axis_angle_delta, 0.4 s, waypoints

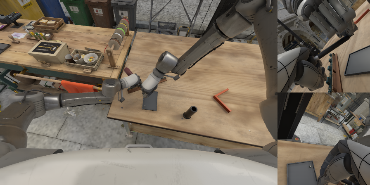R 471 -58 90, 3 3 -100, -63 77 1, 0, tips 19 45 122, 20 56 123, 7 48 71, -11 46 62. L 575 1 56, 40 -30 -87, -42 78 -46, 0, tips 23 -66 114, 22 -45 69, 6 -43 69, -10 -39 64. Base. Head 0 58. Camera 125 0 679, 53 0 -85, 0 -100 0

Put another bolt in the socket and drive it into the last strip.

right position: 0.6 0.4 0.3; rotation: 0.21 -0.98 0.00 0.3; thumb: 0.0 0.5 -0.2; index: 0.0 -0.4 -0.2; middle: 0.0 0.0 0.0; ring: 0.0 0.0 0.0
left position: -0.3 -0.2 0.0; rotation: 0.68 -0.64 0.36 1.3; thumb: 0.1 -0.4 -0.3; index: 0.0 -0.1 -0.3; middle: 0.0 -0.7 -0.5; ring: -0.1 -0.8 -0.6
base: 0.0 0.0 0.0
